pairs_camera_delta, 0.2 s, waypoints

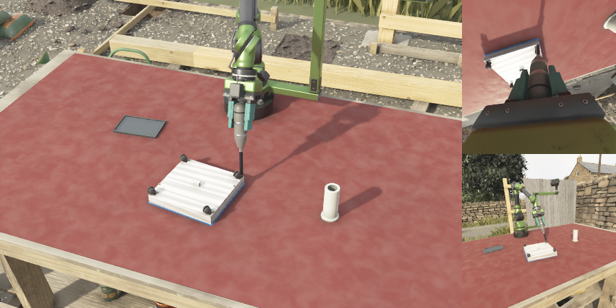R 26 -81 1683, -7 98 20, 86 16 -49, 39. Camera 1116, -2 -80 -60

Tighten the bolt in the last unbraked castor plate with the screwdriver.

position x=+0 y=+0 z=-1 rotation rx=+0.5 ry=+0.0 rz=-0.1 grip=-10
